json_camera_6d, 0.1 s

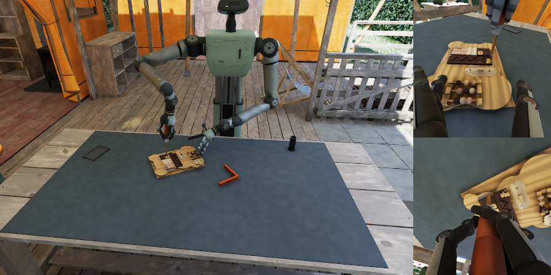R -256 -7 1627, -21 90 38, 98 19 11, 24, tips 0 -11 142, 23 -10 143, 0 31 148, -23 -3 145. L -85 40 1685, -85 52 -5, -34 -49 80, 126, tips 0 76 145, 23 -102 130, 0 -74 147, -23 -102 129. Base. Camera 987, 0 -86 -52
{"right": {"position": [-0.256, -0.007, 1.627], "rotation": [-0.028, -0.393, 0.919, 0.976, 0.186, 0.110], "gripper": 0.024, "thumb": [0.000, -0.011, 0.142], "index": [0.023, -0.010, 0.143], "middle": [0.000, 0.031, 0.148], "ring": [-0.023, -0.003, 0.145]}, "left": {"position": [-0.085, 0.040, 1.685], "rotation": [-0.394, -0.701, -0.595, -0.344, -0.487, 0.802], "gripper": 0.126, "thumb": [0.000, 0.076, 0.145], "index": [0.023, -0.102, 0.130], "middle": [0.000, -0.074, 0.147], "ring": [-0.023, -0.102, 0.129]}, "base": [0.000, 0.000, 0.000]}

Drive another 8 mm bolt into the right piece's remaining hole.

{"right": {"position": [-0.255, -0.005, 1.628], "rotation": [-0.030, -0.390, 0.920, 0.972, 0.204, 0.118], "gripper": 0.010, "thumb": [0.000, 0.011, 0.130], "index": [0.023, -0.009, 0.143], "middle": [0.000, -0.003, 0.136], "ring": [-0.023, -0.005, 0.144]}, "left": {"position": [-0.085, 0.040, 1.685], "rotation": [-0.394, -0.701, -0.594, -0.344, -0.487, 0.803], "gripper": 0.126, "thumb": [0.000, 0.076, 0.145], "index": [0.023, -0.103, 0.128], "middle": [0.000, -0.074, 0.147], "ring": [-0.023, -0.102, 0.129]}, "base": [0.000, 0.000, 0.000]}
